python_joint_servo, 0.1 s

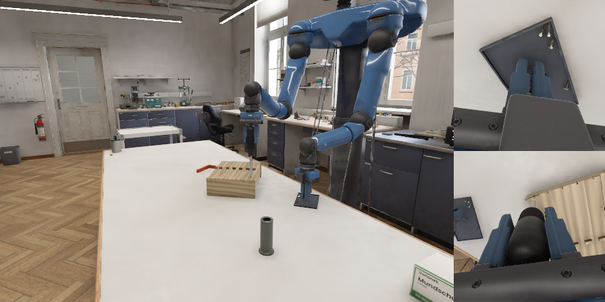R joints -11 25 93 5 -106 164, 597 -92 275, 17 12 -98, 49 -87 -2, 38. L joints -15 8 74 0 -83 8, 466 115 36, -1 0 -100, -12 -99 0, 7. Torso joints 786. Base. Camera 1428 722 501, -63 -74 -23, -76 65 -2
right.servo_j([-0.200, 0.440, 1.619, 0.083, -1.857, 2.859])
right.gripper.move(0.038)
left.servo_j([-0.256, 0.148, 1.294, -0.002, -1.446, 0.139])
left.gripper.move(0.007)
torso.move(0.786)
base.move(0.000, 0.000, 0.000)

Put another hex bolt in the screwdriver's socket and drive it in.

right.servo_j([-0.199, 0.444, 1.618, 0.083, -1.859, 2.858])
right.gripper.move(0.028)
left.servo_j([-0.256, 0.147, 1.295, -0.002, -1.446, 0.139])
left.gripper.move(0.009)
